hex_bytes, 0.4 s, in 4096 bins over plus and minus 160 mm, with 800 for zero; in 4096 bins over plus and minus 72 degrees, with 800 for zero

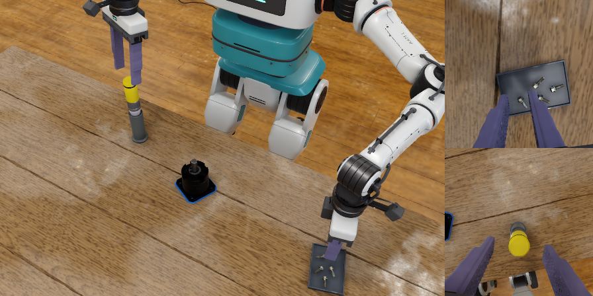R -234 704 894, -9 99 -8, -62 0 78, 70. L 249 894 508, 0 100 0, -29 0 -96, 28. Base. Camera 945, 0 74 67, 100 0 0

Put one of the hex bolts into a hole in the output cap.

80080080080080080073080A7E084080A8005DBC7C800800800
